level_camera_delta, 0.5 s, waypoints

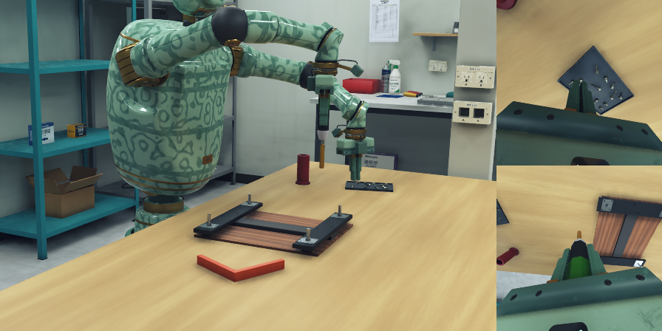R 203 246 1841, 0 100 0, -11 0 -99, 30. L 345 466 2159, 4 100 -5, 92 -2 38, 3. Base. Camera 502, 0 20 98, 100 -2 0

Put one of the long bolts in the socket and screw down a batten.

R500509501500500500471 L462484418482582459498
